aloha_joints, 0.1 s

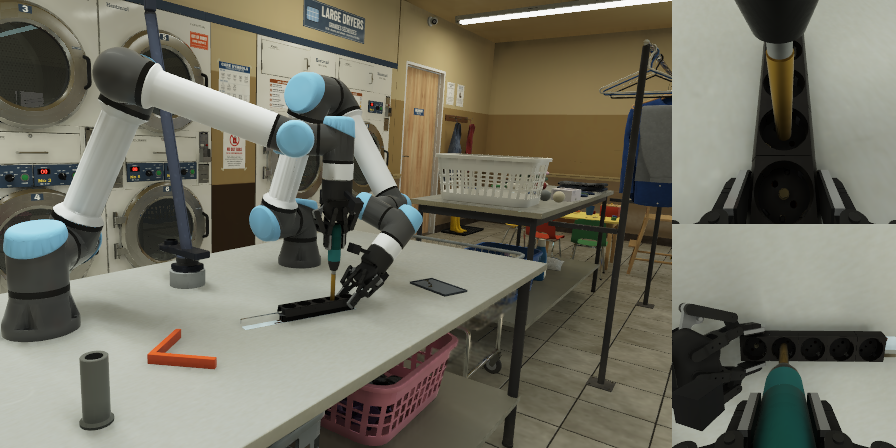R joints 41 24 84 108 89 60, 454 108 950, -1 1 -100, -31 -95 0, 32. L joints -4 19 127 125 49 60, 468 156 793, -22 -67 -71, -95 32 -1, 45. Camera 1199 -854 1196, -60 78 -17, 79 62 4
[-0.067, 0.339, 2.210, 2.185, 0.856, 1.043, 0.53, 0.720, 0.419, 1.465, 1.878, 1.558, 1.039, 0.38]

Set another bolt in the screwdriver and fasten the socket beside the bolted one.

[-0.067, 0.339, 2.211, 2.186, 0.856, 1.043, 0.49, 0.720, 0.423, 1.474, 1.891, 1.560, 1.040, 0.26]
